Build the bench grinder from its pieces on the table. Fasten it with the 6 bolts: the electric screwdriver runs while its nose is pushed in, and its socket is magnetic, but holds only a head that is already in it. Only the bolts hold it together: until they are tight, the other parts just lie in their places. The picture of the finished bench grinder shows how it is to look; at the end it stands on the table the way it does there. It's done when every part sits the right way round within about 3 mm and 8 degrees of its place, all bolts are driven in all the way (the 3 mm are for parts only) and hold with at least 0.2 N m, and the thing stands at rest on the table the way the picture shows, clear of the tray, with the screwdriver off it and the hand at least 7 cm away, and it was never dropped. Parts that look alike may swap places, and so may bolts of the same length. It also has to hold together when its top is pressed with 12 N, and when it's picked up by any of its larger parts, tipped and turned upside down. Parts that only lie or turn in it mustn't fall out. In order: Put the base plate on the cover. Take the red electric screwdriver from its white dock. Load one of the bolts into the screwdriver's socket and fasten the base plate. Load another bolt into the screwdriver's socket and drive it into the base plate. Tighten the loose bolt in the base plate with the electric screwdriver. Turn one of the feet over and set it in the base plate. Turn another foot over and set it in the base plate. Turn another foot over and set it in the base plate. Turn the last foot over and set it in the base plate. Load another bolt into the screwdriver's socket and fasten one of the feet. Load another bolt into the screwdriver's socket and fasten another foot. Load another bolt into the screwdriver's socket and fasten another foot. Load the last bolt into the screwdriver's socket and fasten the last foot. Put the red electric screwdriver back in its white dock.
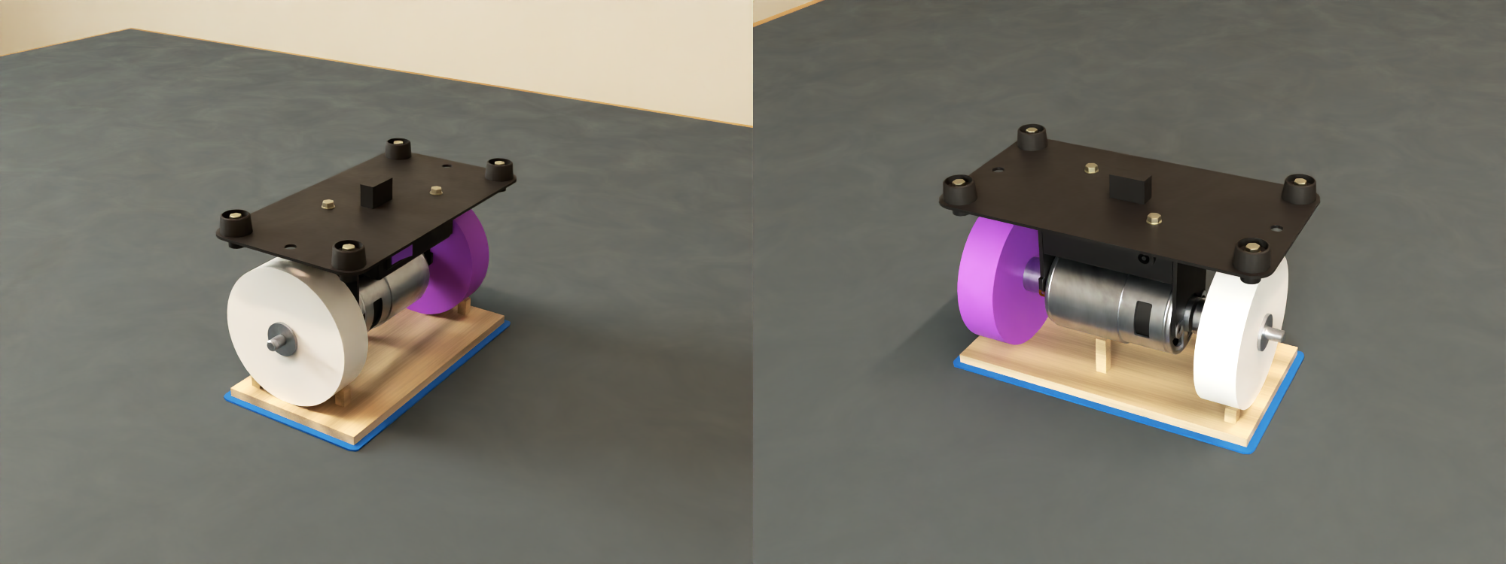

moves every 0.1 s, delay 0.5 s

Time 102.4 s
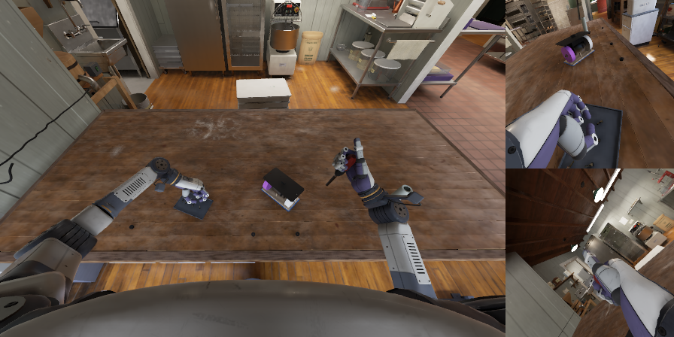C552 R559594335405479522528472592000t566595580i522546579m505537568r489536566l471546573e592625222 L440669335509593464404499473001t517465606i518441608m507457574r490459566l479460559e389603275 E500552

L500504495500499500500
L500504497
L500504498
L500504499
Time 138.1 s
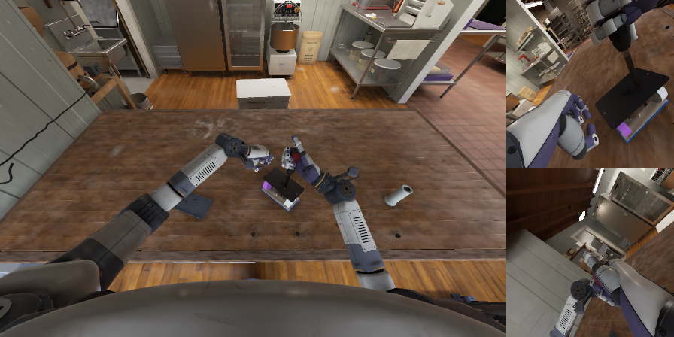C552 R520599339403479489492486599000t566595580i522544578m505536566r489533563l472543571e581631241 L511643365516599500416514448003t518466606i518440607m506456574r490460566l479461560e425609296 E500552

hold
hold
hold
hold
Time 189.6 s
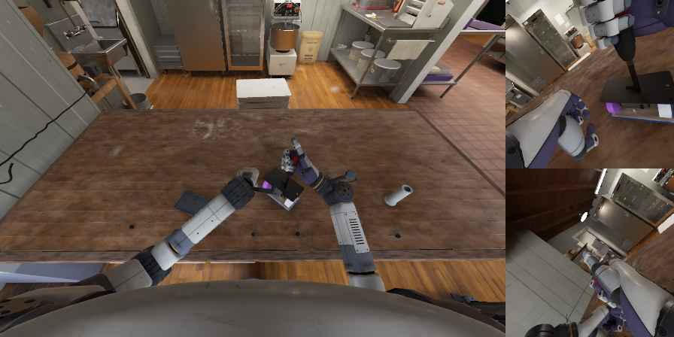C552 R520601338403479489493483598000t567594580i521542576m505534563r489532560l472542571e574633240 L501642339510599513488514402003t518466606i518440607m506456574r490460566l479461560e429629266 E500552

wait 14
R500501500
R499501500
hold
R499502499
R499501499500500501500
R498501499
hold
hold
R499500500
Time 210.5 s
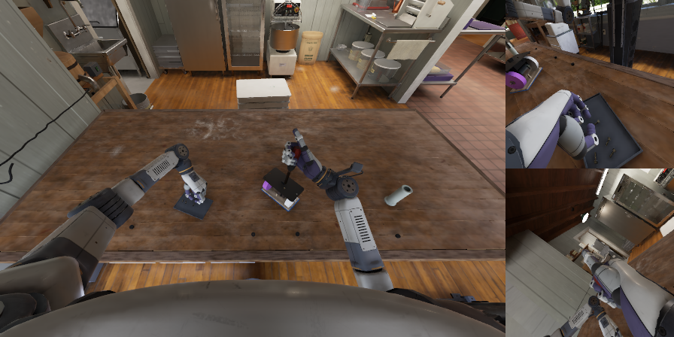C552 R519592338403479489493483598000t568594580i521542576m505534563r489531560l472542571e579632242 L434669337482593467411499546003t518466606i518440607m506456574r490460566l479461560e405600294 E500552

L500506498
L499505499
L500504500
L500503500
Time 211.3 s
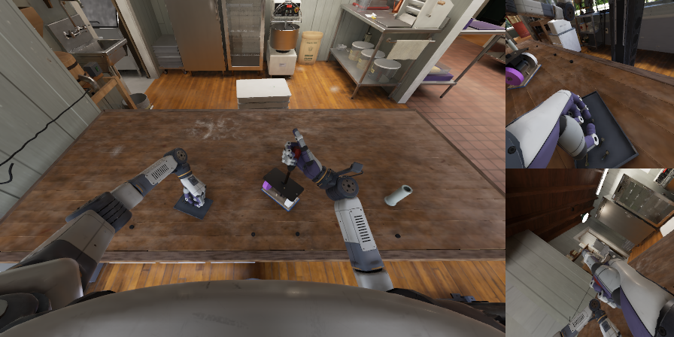C552 R519592338403479489493483598000t568594580i521542576m505534563r489531560l472542571e579632242 L433673335483593467410499544003t518466606i518440607m506456574r490460566l479461560e404601293 E500552

Lt500498500i500502500m500500499r500500499l500500499
Lt500496499i500503499m500500497r500500497l501500497
hold
Li500503499m500500497r500500497
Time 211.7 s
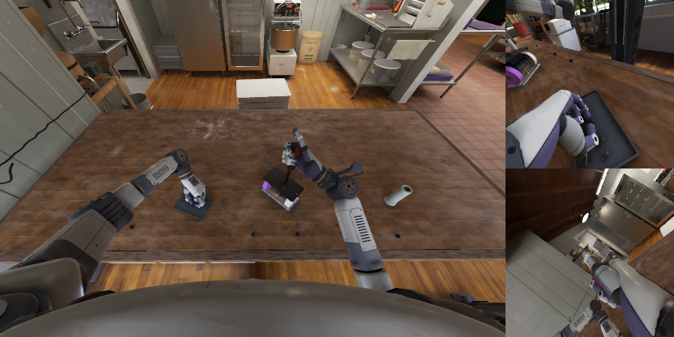C552 R519592338403479489493483598000t568594580i521542576m505534563r489531560l472542571e579632242 L434674335483593467410499544002t518466606i518440607m506456574r490460566l479461560e405601293 E500552

Lm500500497r500500497l500500497
Lt500502502i500499502m500500503r500500503l500500503
L500501500t500501501i500500501r500500503l500500503
L500503500i500500501r500500504
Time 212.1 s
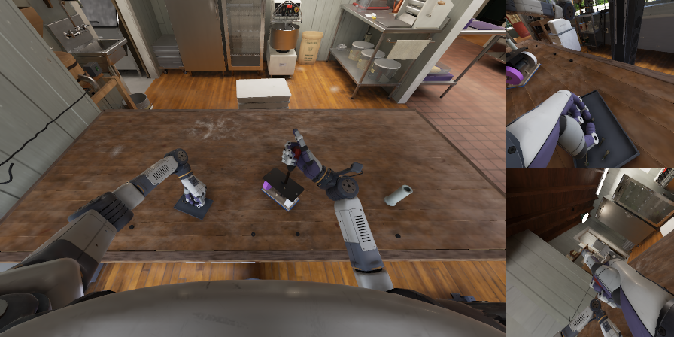C552 R519592338403479489493483598000t568594580i521542576m505534563r489531560l472542571e579632242 L434674335483593467410499544000t518463605i519442606m506456572r490460563l479461557e405601293 E500552

L500505500t500499500i500501500
Lt500497499i501503499m500500497r500499498l500500498
Li500503499r500500497
L499504499t499497499m500500497l501500497
Li500502500m500500497r500500497l501499497
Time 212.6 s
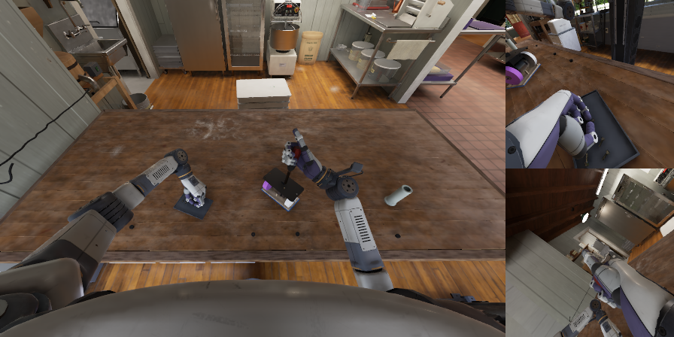C552 R519592338403479489493483598000t568594580i521542576m505534563r489531560l472542571e579632242 L434674335483593467410499544000t518463606i519443607m506457573r490460565l479461559e405601293 E500552

L500504499m500500497r500500497
Lm500500497l500500498
Lt499498500m500500497r500500497l500500498
Lm500500497l500500498
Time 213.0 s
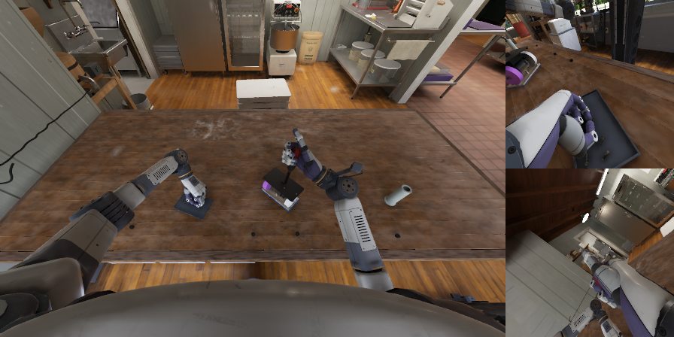C552 R519592338403479489493483598000t568594580i521542576m505534563r489531560l472542571e579632242 L433674336483593467410499544000t519460605i520446606m506456571r490460564l479461558e405602294 E500552

Lm500500497r500499497l500500498
Lm500500497l500499498
Lm500499498
Lr499499499
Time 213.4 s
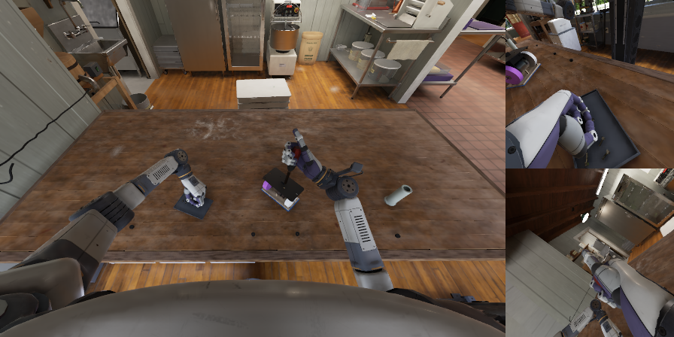C552 R519592338403479489493483598000t568594580i521542576m505534563r489531560l472542571e579632242 L433674336483593467410499544000t519460604i519447606m506456568r491460560l479460555e405602294 E500552

Lm500499499l500499499
Lr499499499
Lt499496498i500503499m500500501r500499500l500499500
L500502499t500490495i501508496l500500501
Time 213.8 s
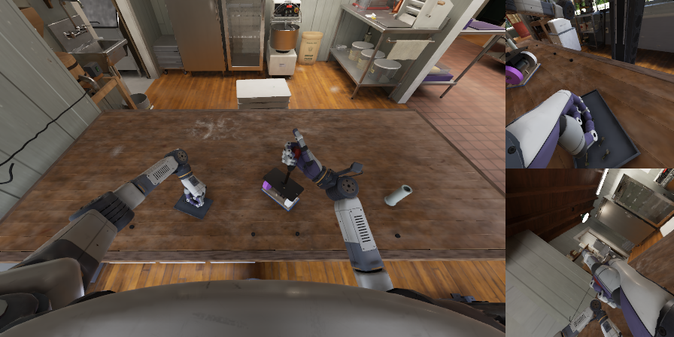C552 R519592338403479489493483598000t568594580i521542576m505534563r489531560l472542571e579632242 L434674336483593467410499544000t519460604i519447606m506456564r491459557l479460552e405602294 E500552

L500499498t501486492i502512493
L500496499r500499500
L500494500t502486492i503513492m500500499r500499499l500500499
L500494500
L500495500
Lt502486491i503514491
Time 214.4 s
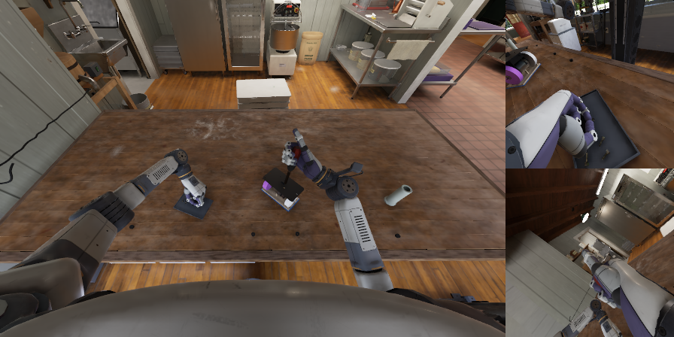C552 R519592338403479489493483598000t568594580i521542576m505534563r489531560l472542571e579632242 L434674336483593467410499544000t518460605i519447606m506455564r490458557l478458552e405602293 E500552

hold
hold
hold
hold
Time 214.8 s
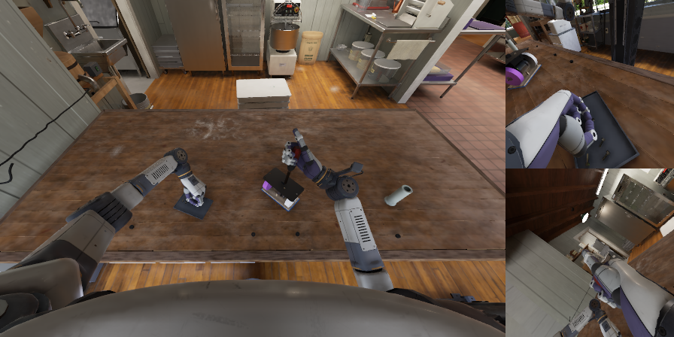C552 R519592338403479489493483598000t568594580i521542576m505534563r489531560l472542571e579632242 L434672335483593467410499544000t518459605i519446607m506455563r490457556l478458551e404601293 E500552

hold
hold
hold
hold
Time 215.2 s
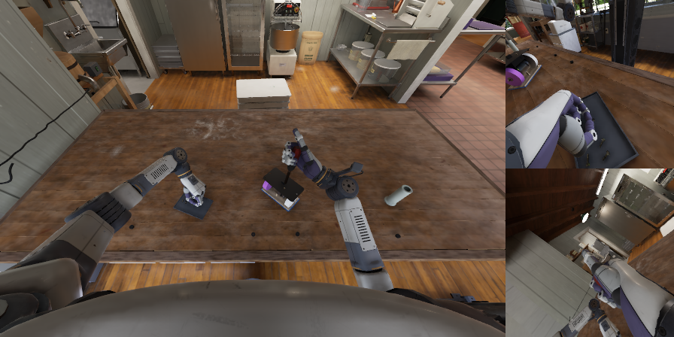C552 R519592338403479489493483598000t568594580i521542576m505534563r489531560l472542571e579632242 L434672335483593467410499544000t518459605i519447607m506455563r490457556l478458551e404601293 E500552

hold
hold
hold
hold
hold
hold
hold
hold
Li503513490
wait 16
Li503514490
R496500498500498498500 L501498500500499500500
R490501495501496496500 L504496500
R479502490502492492500 L512494499501496501500
R469504484504488488500 L523494497502493502500
R463507479505484486500 L535495496503488502500
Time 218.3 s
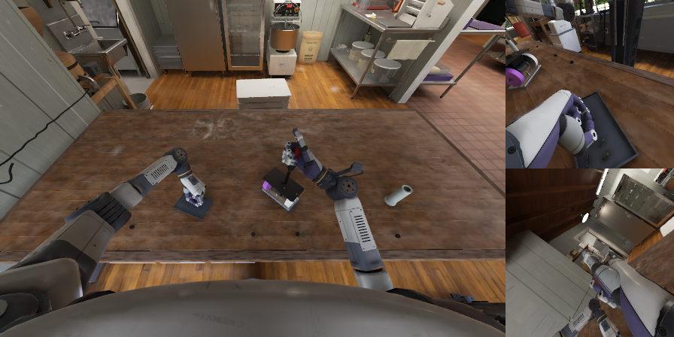C552 R519592338403479489493483598000t568594580i521542576m505534563r489531560l472542571e579632242 L434672335483593467410499544000t518459605i519447607m506455563r490457556l478458551e404601293 E500552

R460510474506482484500 L544496496503485502500
R461513471507481484500 L549498497502483501500
R463514469508481484500 L550499498501482500500t502486491
R466518466510482485500 L551501499501482499500
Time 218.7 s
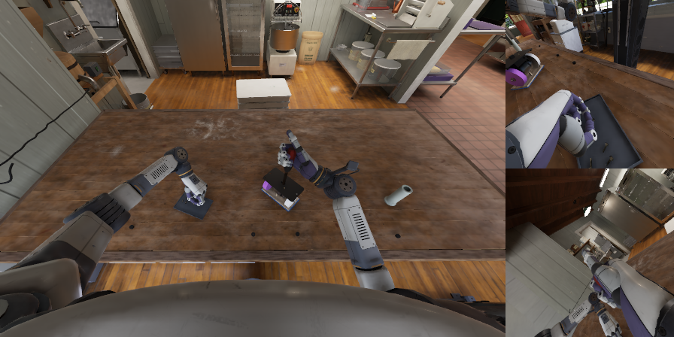C552 R512593334403487480482482597000t568594580i521542576m505534563r489531560l472542571e581631245 L438670335483593467408497539000t518459605i519447607m506455563r490457556l478458551e403602291 E500552

R469521464511482486500 L550502500500481498500e510511494
R473524462512481487500 L545505500500483497500
R478525462513481487500 L538508499499485496500
R482528463514481488500 L526512499500490497500
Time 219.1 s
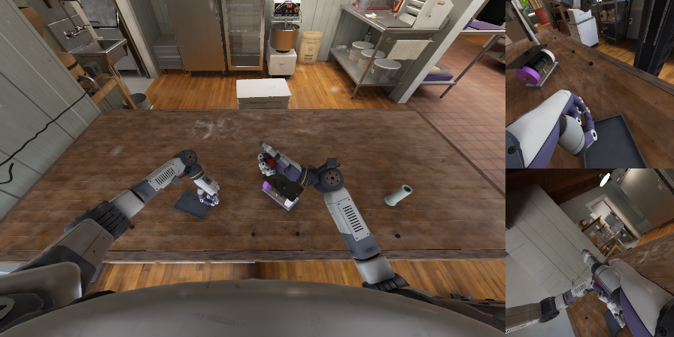C552 R497599323411509456455480587000t568594580i521542576m505534563r489531560l472542571e584629253 L456669334488594467402494519000t518459605i519447607m506455563r490457556l478458551e404606288 E500552

R484529464514482490500 L516512500500494498500
R487532466515482491500 L506510500
R489535467516482492500 L503507500500499499500
R493538468517481493500
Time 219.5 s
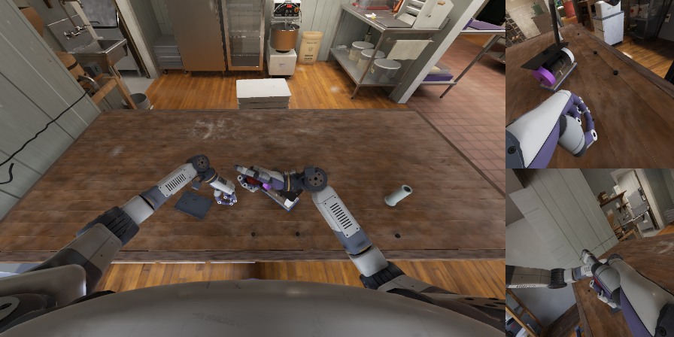C552 R487609308427531439432478570000t568594580i521542576m505534563r489531560l472542571e584627258 L474671334499594465400498496000t518459605i519447607m506455563r490457556l478458551e409611286 E500552

R495540468517481494500
R498541471517482496500
R499543474517482497500
R502546478517481498500
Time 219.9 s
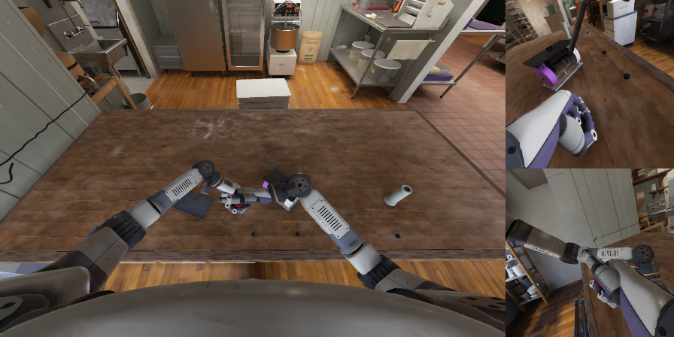C552 R483622294448551432415476547000t568594580i521542576m505534563r489531560l472542571e583627260 L478675334503594465400499491000t518459605i519447607m506455563r490457556l478458551e411613285 E500552

R504548482518481499500
R505547486517482501500
R503544489516484502500
R502538496512488502500 Li503514489
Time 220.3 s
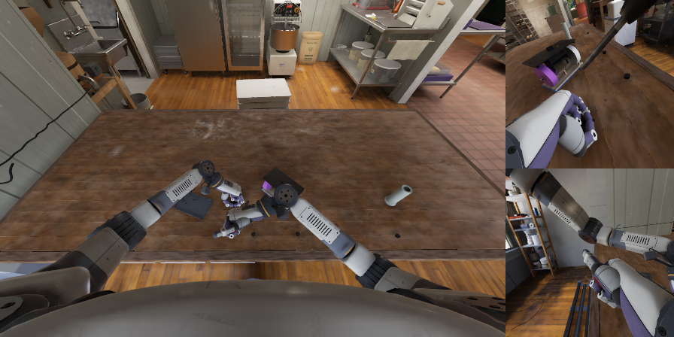C552 R482636284465566434406473523000t568594580i521542576m505534562r489531560l472542571e583627261 L479675334503594465400500491000t519459605i519447607m506455563r490457556l478458551e411613285 E500552

R501531503509492501500
R500522509505496500500
R500515512
R500510512
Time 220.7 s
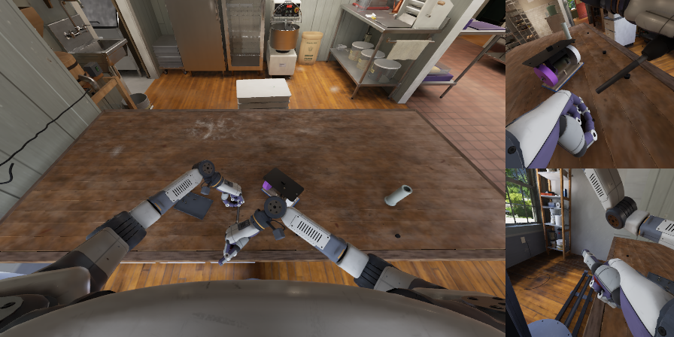C552 R484655277481580443404472493000t568594580i521542576m505534562r489531560l472542571e581628261 L479675334503594465400500491000t519459605i519447607m506455563r490457556l478458551e411613285 E500552

R500506509
R500503505 Lt502486492
hold
hold
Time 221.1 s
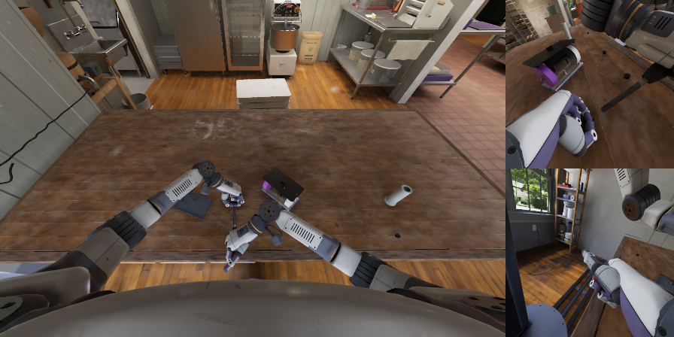C552 R484667278485585449406472481000t568594580i521542576m505534562r489531560l472542571e579628262 L479675334503594465400500491000t518459605i519447607m506455563r490457556l478458551e411613285 E500552

R500499500501500501500
hold
hold
R500500500
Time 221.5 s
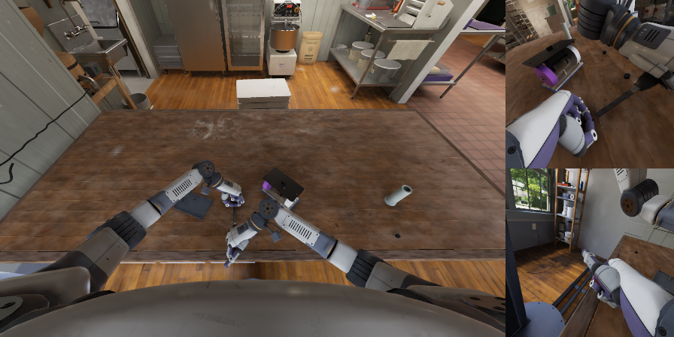C552 R484669281485585450406472481000t568594580i521542576m505534562r489531560l472542571e577628264 L479675334503594465400500491000t518459605i519447607m506455563r490457556l478458551e411613285 E500552

R500501500
R500502500
R499502500
R499502500
R500502501
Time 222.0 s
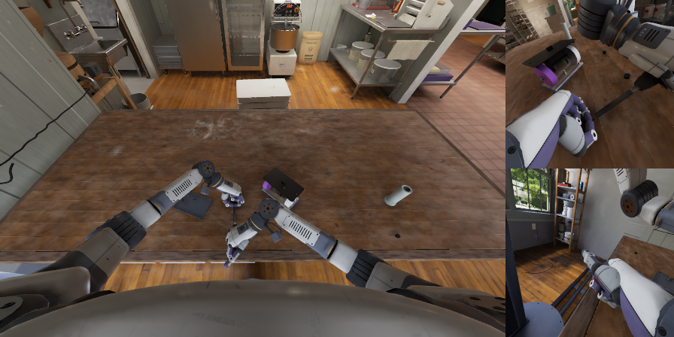C552 R484669281484585450406471481000t568594580i521542576m505534562r489531560l472542571e577628264 L479675334503594465400500491000t518459605i519447607m506455563r490457556l478458551e411613285 E500552

R500502501
R500502501
R500502500
R500502500
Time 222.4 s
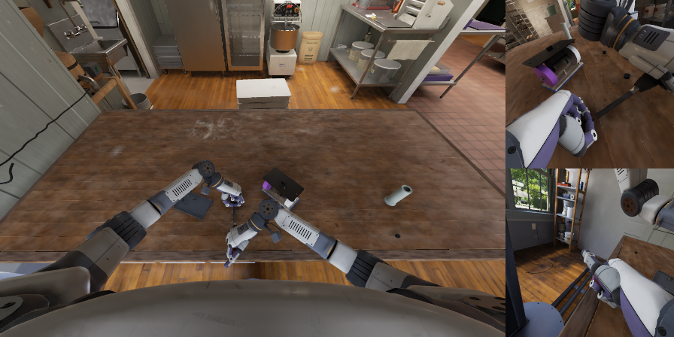C552 R484670281484585450406471481000t568594580i521542576m505534562r489531560l472542571e577628263 L479675334503594465400500491000t518459605i519447607m506455563r490457556l478458551e411613285 E500552

R500502500
R500502500r500501497
R500502500
R500499501 L500500500
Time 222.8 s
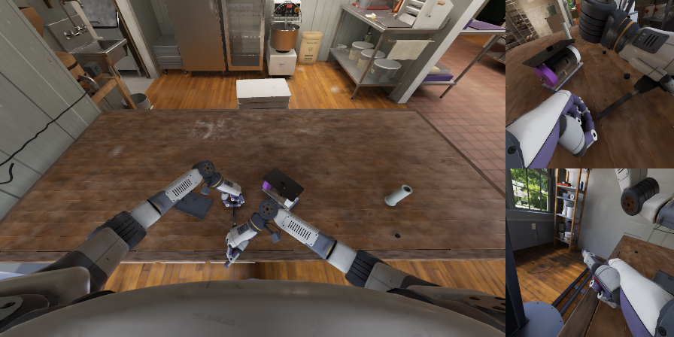C552 R484671281484585450406471481000t568594580i521542576m505534562r489531560l472542571e576628263 L479675334503594465400500491000t518459605i519447607m506455563r490457556l478458551e411613285 E500552

hold
hold
hold
R500499500
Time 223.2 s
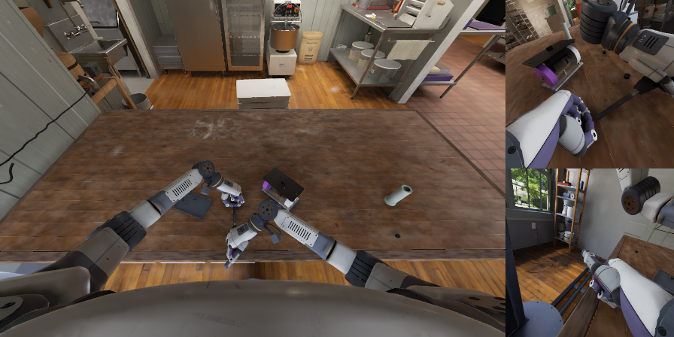C552 R484672281484585450406471480000t568594580i521542576m505534562r489531559l472542571e576628263 L479675334503594465400500491000t518459605i519447607m506455563r490457556l478458551e411613285 E500552

hold
hold
hold
L500501500
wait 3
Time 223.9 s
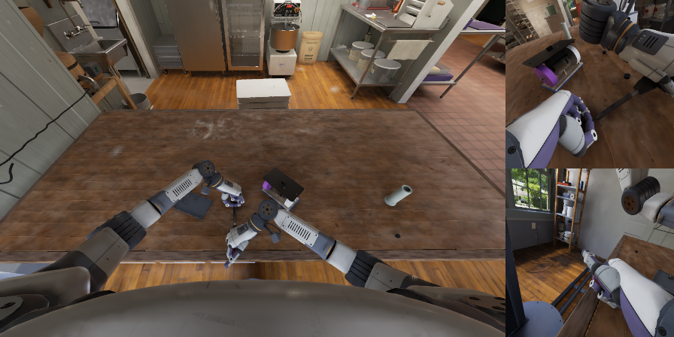C552 R484671281484585450406471481000t568594580i521542576m505534562r489531559l472542571e576628263 L479675334503594465400500491000t518459605i519447607m506455563r490457556l478458551e411613285 E500552

L500502500
hold
L500501500
hold
hold
hold
hold
Le506507495
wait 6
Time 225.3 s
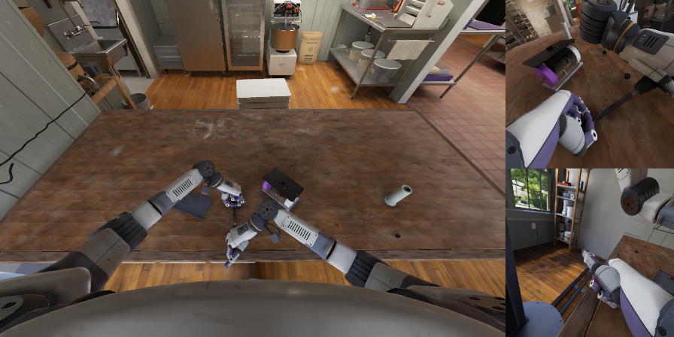C552 R484671281484585450406471481000t568594580i521542576m505534562r489531559l472542571e576628263 L479675334503594465400500491000t518459605i519447607m506455563r490457556l478458551e412613285 E500552

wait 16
R500500502
R499500505
R499500508
R498499508
R498499508
R499499509 Lt503487493
hold
R500499504 Li503514488
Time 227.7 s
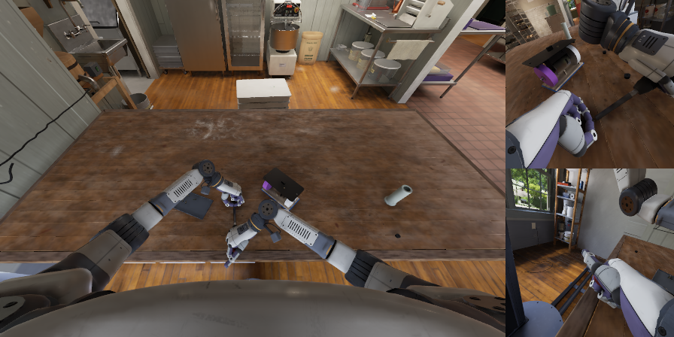C552 R484671282484585450406471481000t568594580i521542576m505534562r489531559l472542571e576628264 L479675334503594465400500491000t518459605i519447607m506455563r490457556l478458551e413614284 E500552

hold
R500500503 L501502497
R500499504
R500499505
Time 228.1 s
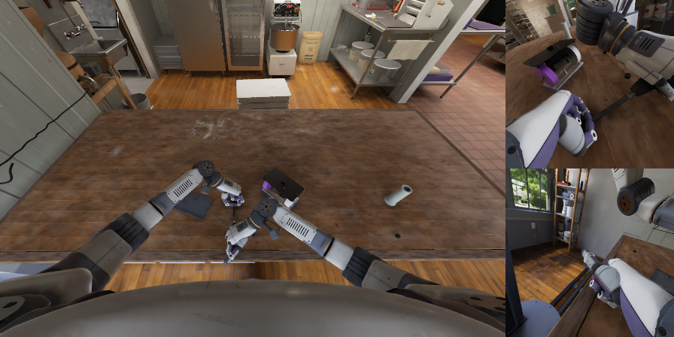C552 R483671284484585450406471480000t568594580i521542576m505534562r489531559l472542571e575628265 L478675334503594465400500491000t518459605i519447607m506455563r490457556l478458551e413614284 E500552

hold
hold
R500499504
hold
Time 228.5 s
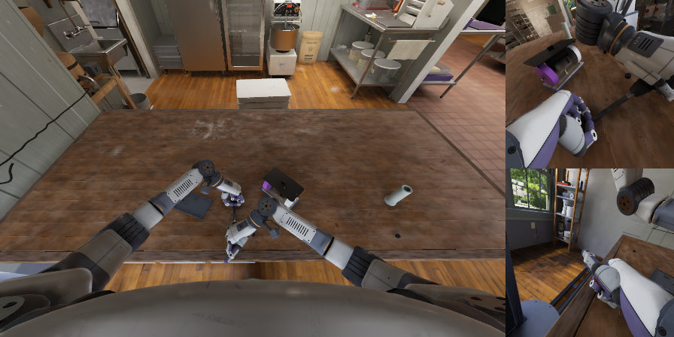C552 R483671285484585450406471480000t568594580i521542576m505534562r489531559l472542571e575628265 L478675334503594465400500491000t518459605i519447607m506455563r490457556l478458551e413614284 E500552

R499499505 Lt503489495i503513490
Lt503490496i502512491
Lt503492497i502510492m500500501r500500501l501500501
Rl500500498 Lt503495499i502508494m500500502r500501502
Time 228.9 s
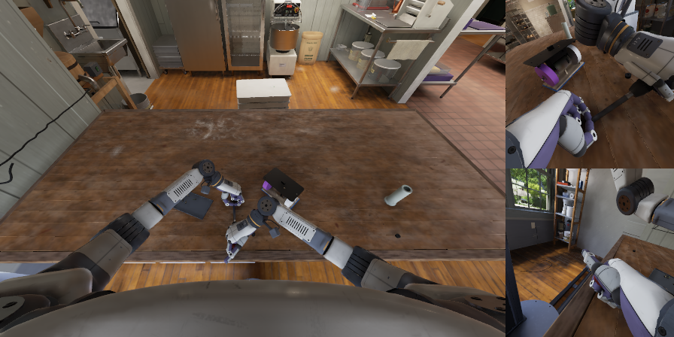C552 R483671285484585450406471480000t568594580i521542576m505534562r489531559l472542571e574628266 L478675335503594465400500491000t518459605i520447607m506455563r490457556l478458551e413614284 E500552

Lt502497500i501505496m500500503l501501502
Lt501499500i500503497m500501504r500501503l501501503
Li500503498m500501504r500501503
Re495501499 Lr500501503l500501503
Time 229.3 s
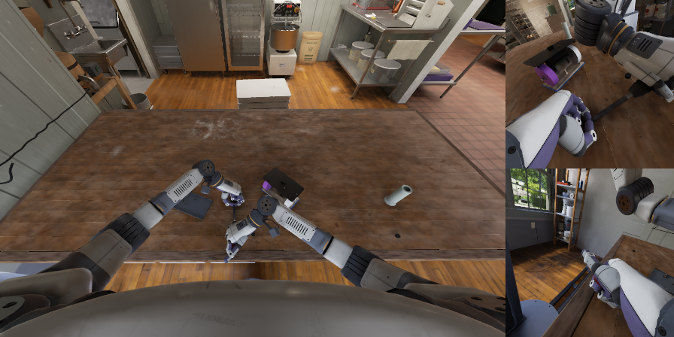C552 R483671285484585451406471480000t568594580i521542576m505534562r489531559l472542571e574628266 L478675335503594465400500491000t518459605i519447607m506455563r490457556l478458551e413614284 E500552

R501500502 Lm500500502
R501499500 Li501503498
R501499499 L500502497i500501499l500500499
R501499499l500500499 Lt500501500i500499500m500500499r500500499l500499499
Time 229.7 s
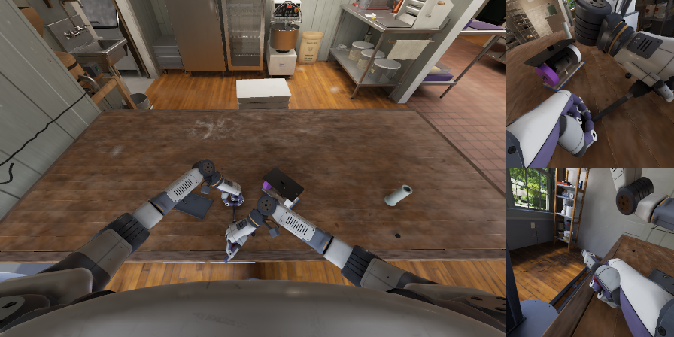C552 R483671285484585451406471480000t568594580i521542576m505534562r489531559l472542570e574628266 L478675335503594465400500491000t518459605i519446607m506456566r490458558l479459553e413614284 E500552

Lt500503500i500497500
R500500500 Lt500505500i500496500
hold
Lt500504502i499497501
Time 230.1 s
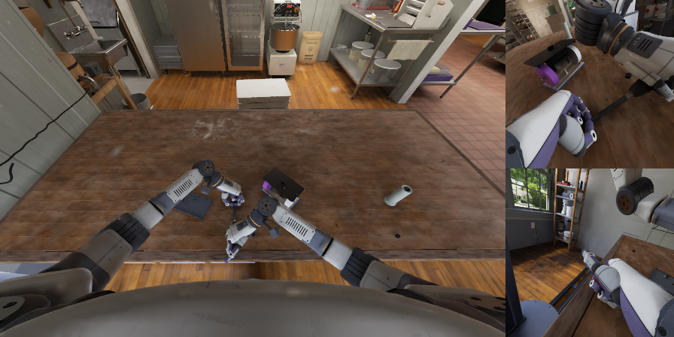C552 R483672285484585451406471480000t568594580i521542576m505534562r489531559l472542570e574629264 L479675335503594465400500491000t517460605i519446607m507457569r490459561l479460556e413614284 E500552

Lt500503501i499497501
Li499497501
R500499500 Lt499503501i499497501
R500499499
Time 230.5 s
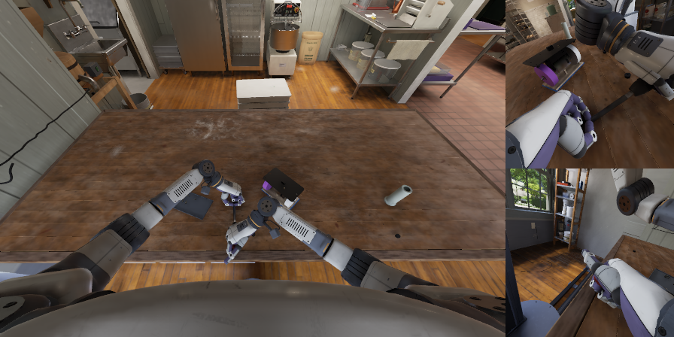C552 R483672284484585450406471480000t568594580i521542576m505534562r489531559l472541570e574629264 L478675334503594465400500491000t518462604i519444606m507457568r490459560l478459555e413614284 E500552

R501496494 L500499500
R501493488 L500497501i499498502
R501491484 L500494503
R501491484 L500492504t500500501i500499500m500500501r500500501
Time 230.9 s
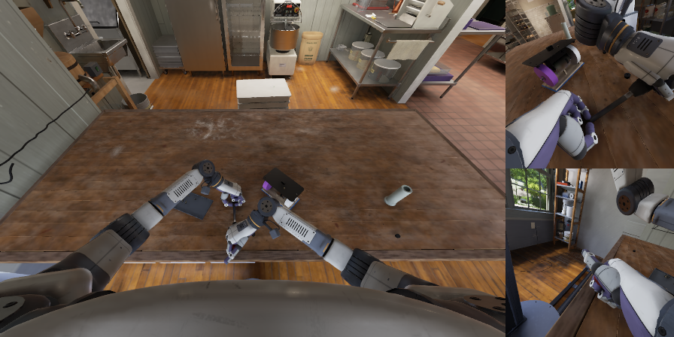C552 R483672285484585450406471481000t568594580i521542576m505534562r489531559l472541570e574629264 L478675334503594465400500491000t518464604i519442606m507457568r490459560l478459555e413614284 E500552

R501493489 L500493503i500500499m500500504r500500502l501501502
Lm500500505r500500503l501502503
Lt501500500r500500503
Ll500500502
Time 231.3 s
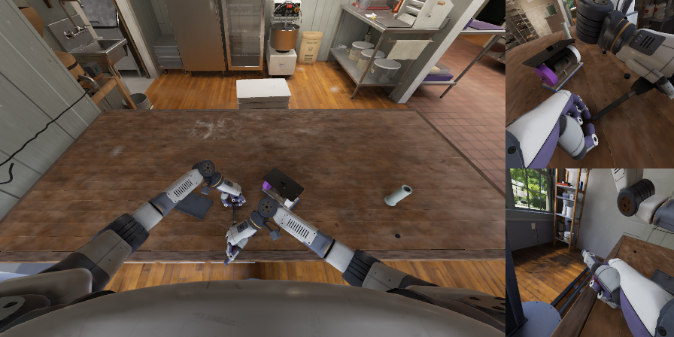C552 R484670282484585450406471481000t568594580i521542576m505534562r489531559l472541570e575629263 L478675334503594465400500491002t517466605i518440607m507457568r490459560l478459555e413614284 E500552

Li500500501m500500502r500500502l500500502
Lt500501500
hold
Lr500501501
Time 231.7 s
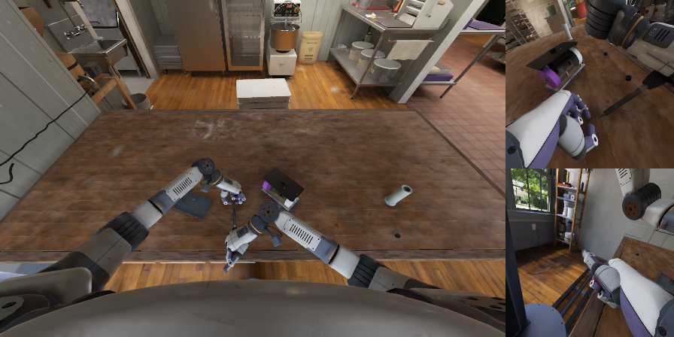C552 R484668278484585450406471481000t568594580i521542576m505534562r489531559l472541570e577629261 L478672335503594465400500491003t517466606i518439607m507457571r490459562l479461556e413614285 E500552

hold
hold
hold
hold
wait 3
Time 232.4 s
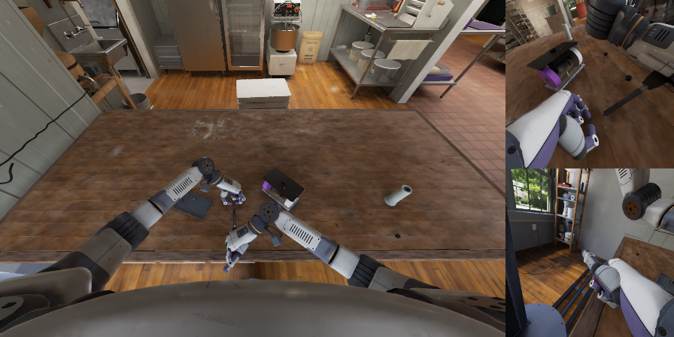C552 R484668278484585450406471481000t568594580i521542576m505534562r489531559l472541570e577629261 L478672335503594465400500491004t517467606i518439608m507457574r490460566l479461559e413614285 E500552

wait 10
R500499499
R500498496
R501496493
R501489492499502499500
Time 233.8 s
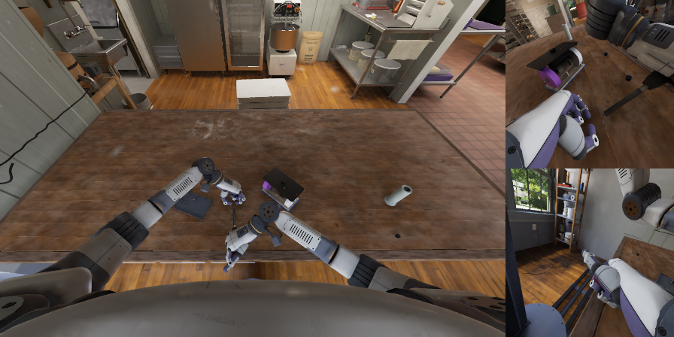C552 R484668278484585450406471481000t568594580i521542576m505534562r489531559l472541570e577629261 L478672335503594465400500491004t517467606i518439608m507457574r490460566l479461559e413614285 E500552

R500480494496505499500
R498468499492509498500
R496461504489512498500
R495456510488514498500
R494455513487516499500
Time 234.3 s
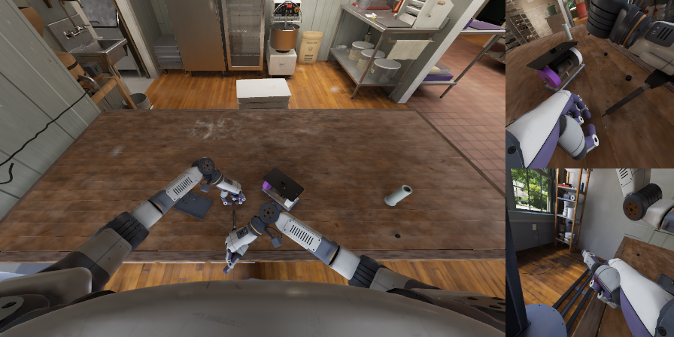C552 R484667277484585450406471481000t568594580i521542576m505534562r489531559l472541570e578629260 L479672335503594465400500491004t517467606i518439608m507457574r490460566l479461559e413614284 E500552

R495455515486516500500
R496456517485517501500
R498456520485517502500
R500457524485517503500
